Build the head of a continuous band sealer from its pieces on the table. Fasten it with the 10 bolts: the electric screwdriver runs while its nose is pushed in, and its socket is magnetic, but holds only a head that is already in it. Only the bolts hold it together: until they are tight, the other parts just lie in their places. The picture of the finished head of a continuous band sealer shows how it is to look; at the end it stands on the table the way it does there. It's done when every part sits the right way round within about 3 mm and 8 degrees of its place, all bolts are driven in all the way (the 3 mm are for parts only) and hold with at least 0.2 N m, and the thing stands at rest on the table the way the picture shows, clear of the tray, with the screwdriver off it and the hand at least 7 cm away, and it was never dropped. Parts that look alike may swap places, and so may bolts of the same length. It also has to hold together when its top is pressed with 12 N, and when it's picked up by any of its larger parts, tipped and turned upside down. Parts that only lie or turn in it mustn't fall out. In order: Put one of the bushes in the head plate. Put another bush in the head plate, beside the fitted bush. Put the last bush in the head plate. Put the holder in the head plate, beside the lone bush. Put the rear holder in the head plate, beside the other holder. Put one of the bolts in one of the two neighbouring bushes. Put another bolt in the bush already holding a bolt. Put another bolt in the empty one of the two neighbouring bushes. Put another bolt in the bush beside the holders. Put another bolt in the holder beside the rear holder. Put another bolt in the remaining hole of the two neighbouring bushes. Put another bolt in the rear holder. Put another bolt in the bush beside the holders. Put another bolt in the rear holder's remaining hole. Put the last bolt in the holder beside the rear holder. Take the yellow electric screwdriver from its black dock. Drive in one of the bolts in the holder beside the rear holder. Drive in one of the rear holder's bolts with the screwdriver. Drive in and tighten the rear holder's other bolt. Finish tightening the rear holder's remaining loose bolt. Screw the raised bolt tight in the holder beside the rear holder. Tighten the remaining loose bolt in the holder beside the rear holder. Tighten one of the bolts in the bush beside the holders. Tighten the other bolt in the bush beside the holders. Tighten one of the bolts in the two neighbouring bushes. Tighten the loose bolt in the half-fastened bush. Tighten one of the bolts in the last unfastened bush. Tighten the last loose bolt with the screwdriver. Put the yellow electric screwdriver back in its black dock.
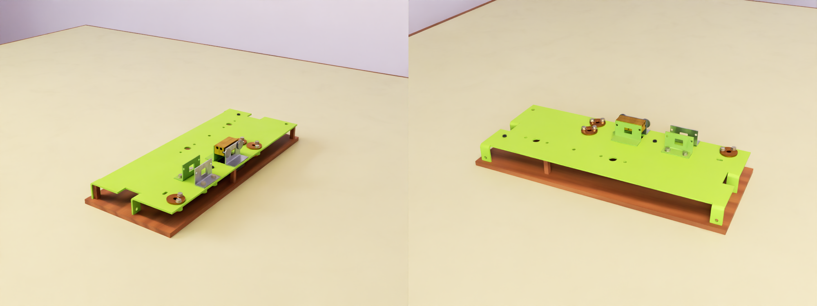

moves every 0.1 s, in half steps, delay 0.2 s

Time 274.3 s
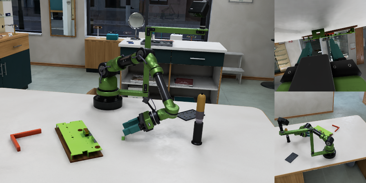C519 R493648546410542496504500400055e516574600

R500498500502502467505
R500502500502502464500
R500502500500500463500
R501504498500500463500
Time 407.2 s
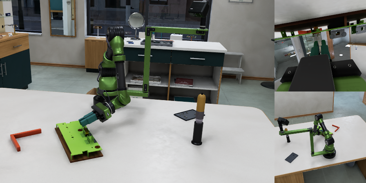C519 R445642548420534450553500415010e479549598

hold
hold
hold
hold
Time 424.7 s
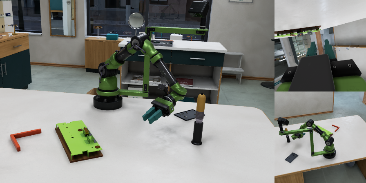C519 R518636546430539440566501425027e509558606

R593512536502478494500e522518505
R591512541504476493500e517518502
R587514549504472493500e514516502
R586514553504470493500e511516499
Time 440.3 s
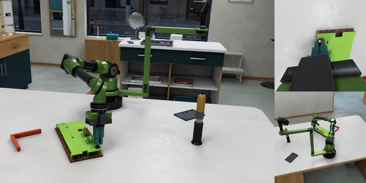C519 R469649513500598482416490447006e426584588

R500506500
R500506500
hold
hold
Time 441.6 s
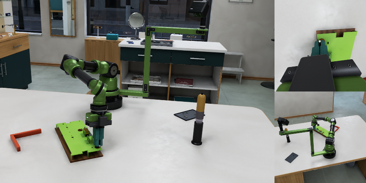C519 R468651513500598482416490447006e426584588

R500492500
R500482500
R500476500
R500476500
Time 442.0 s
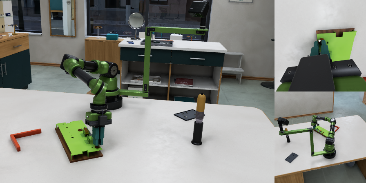C519 R468650513500598482416490447010e426584588

R500482500500500500517
R500488500
R500492500
hold
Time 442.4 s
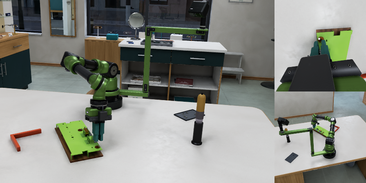C519 R468645513500598481416490447010e427581589

hold
hold
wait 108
R502496501e498506499
R502488501
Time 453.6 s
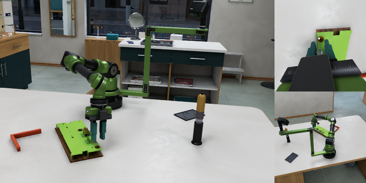C519 R468644513500598481416490447027e427581589

R513484506504502498500
R535480514507506495500
R559486524512510492500
R576496534518514492500
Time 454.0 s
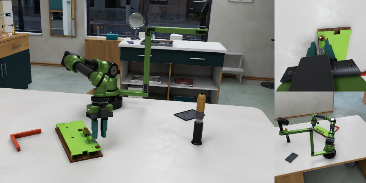C519 R471642514501599483415492448027e427580589

R588504542521518491500e537508476
R591506547519518490500
R592506550521518491500
R590504551522516490500
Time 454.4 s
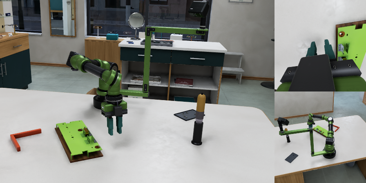C519 R487641522506600495410503457027e434580585

R588504552522516490500e535518480
R585504555522516493500
R585504557521516494500
R584504559522516496500e536522483
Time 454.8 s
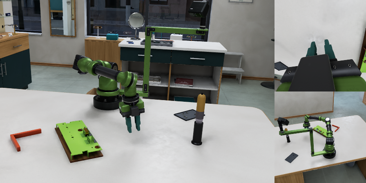C519 R507642533512599510406515470027e442582581

R582504561524516494500
R581504562524516494500
R579504565522516496500
R577504567523516498500
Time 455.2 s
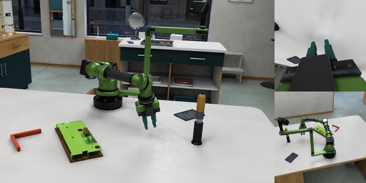C519 R525643546518595525404522485027e450586578

R576504568523516498500e536532489
R575506570524516497500
R573506571524514497500
R571504571524514500500
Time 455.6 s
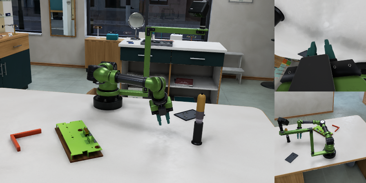C519 R542644561523590538403525501027e458591575

R569504573524514500500e538538496
R568504574524514500500
R568504577526514501500
R567502579526514501500e538540501
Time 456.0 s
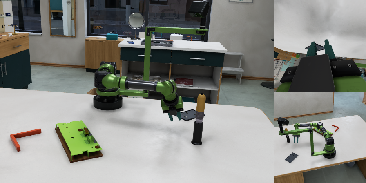C519 R557645576528581551404523516027e467599574

R564504579526514501500
R563506580526512501500
R560506583526512504500e540546508
R557506584526512504500
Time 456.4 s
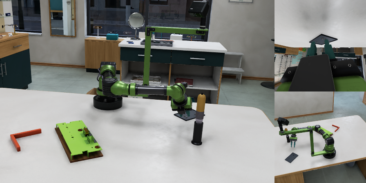C519 R571646594533571562406517529027e475607574

R556504582527510502500
R554502584529510504500e541544517
R547504577524510505500
R535510564519508503500
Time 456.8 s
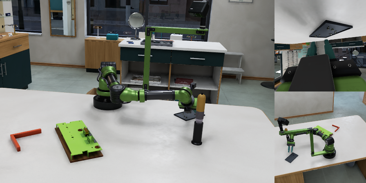C519 R584647612536559573408508539027e485616576

R522512542513504500500
R510512519507502501500e507504504
R503510503
hold
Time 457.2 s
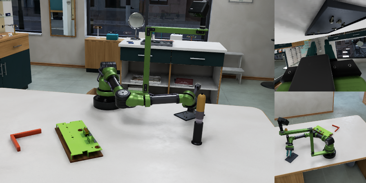C519 R590648623538550578410500544027e491623579

R500502500
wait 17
R500500500500500500486
R500504500
R500510500
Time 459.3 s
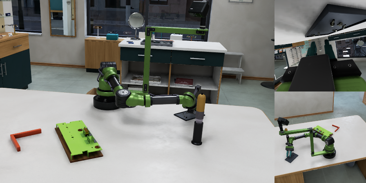C519 R591650624538550578410500544027e491623579

R498518499
R498520499
R498518499
R500516500e498498499
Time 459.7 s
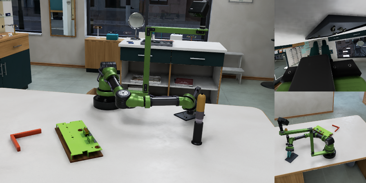C519 R590652624538550578410500544013e491624580

R500512500
R500506500e498490496
R499504502
hold
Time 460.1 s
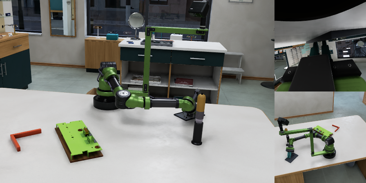C519 R590655624538550578410500544013e491624580

hold
R500502500499502502487
hold
R500502500500500500500
hold
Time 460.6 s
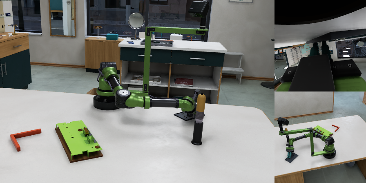C519 R590655624539550578411500545013e490623579

hold
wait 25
R500500500
R498492499499500502500
R494482492497500503500
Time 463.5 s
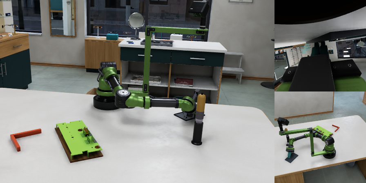C519 R590655624539550578411500545006e490623579

R482474474495502509500
R467474453493502515500
R452480433489502519500
R443486419485502524500e469446487
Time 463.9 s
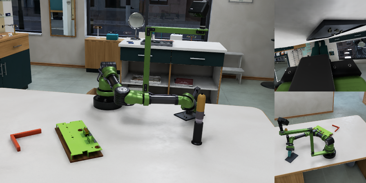C519 R588651620537554576411497546006e489619578

R437488417483504525500
R436490418483504525500
R433494418483506525500
R432494420482506524500e470450498
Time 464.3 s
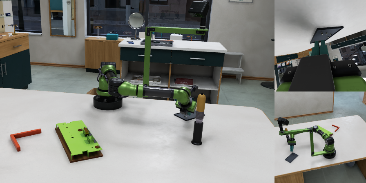C519 R575648603529567568414487549006e483607575

R429494423482506524500
R426496426482506524500
R424496426480506523500
R422496428482506521500e469458505
